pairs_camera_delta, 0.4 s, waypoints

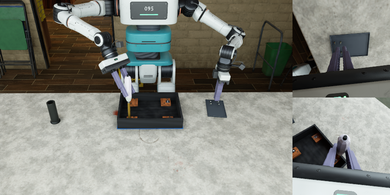R -77 -22 1089, 43 90 3, -73 38 -57, 28. L 374 0 1318, -4 83 56, -5 55 -83, 10. Base. Camera 781, 0 -83 -56

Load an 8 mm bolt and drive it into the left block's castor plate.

R: position x=+0 y=-1 z=+0 rotation rx=-0.1 ry=+0.0 rz=+0.0 grip=-28 | L: position x=+5 y=+15 z=+10 rotation rx=+0.0 ry=+4.9 rz=+0.8 grip=+1 | base forward=+0 left=+0 turn_left=+0.0
